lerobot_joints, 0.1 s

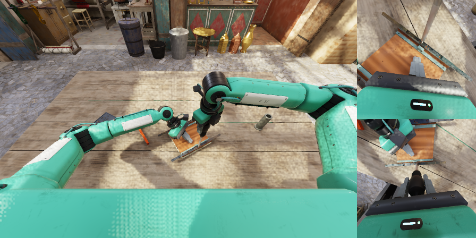R joints 81 37 -81 128 -94 97 54, 420 -106 205, 0 0 -100, 59 -81 0, 38. L joints 52 25 -77 96 95 -64 117, 454 -62 31, -36 -62 -70, -86 50 0, 0. Torso joints 619. Base. Head 0 52. Camera 129 0 642, 61 0 -79, 0 -100 0
{"right_j1.pos": 80.8, "right_j2.pos": 36.9, "right_j3.pos": -80.9, "right_j4.pos": 127.8, "right_j5.pos": -93.8, "right_j6.pos": 97.2, "right_j7.pos": 54.1, "right_grip.pos": 34, "left_j1.pos": 52.1, "left_j2.pos": 24.8, "left_j3.pos": -76.6, "left_j4.pos": 95.7, "left_j5.pos": 95.0, "left_j6.pos": -64.1, "left_j7.pos": 116.9, "left_grip.pos": 0, "t1.pos": 618.6, "forward.pos": 0.0, "left.pos": 0.0, "turn_left.pos": 0.0, "pan.pos": 0.0, "tilt.pos": 52.0}

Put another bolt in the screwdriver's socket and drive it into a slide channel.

{"right_j1.pos": 80.9, "right_j2.pos": 36.8, "right_j3.pos": -81.0, "right_j4.pos": 127.5, "right_j5.pos": -93.7, "right_j6.pos": 97.6, "right_j7.pos": 54.0, "right_grip.pos": 25, "left_j1.pos": 51.9, "left_j2.pos": 24.6, "left_j3.pos": -77.0, "left_j4.pos": 95.3, "left_j5.pos": 94.3, "left_j6.pos": -63.9, "left_j7.pos": 116.9, "left_grip.pos": 0, "t1.pos": 618.1, "forward.pos": 0.0, "left.pos": 0.2, "turn_left.pos": 0.0, "pan.pos": 0.1, "tilt.pos": 52.0}
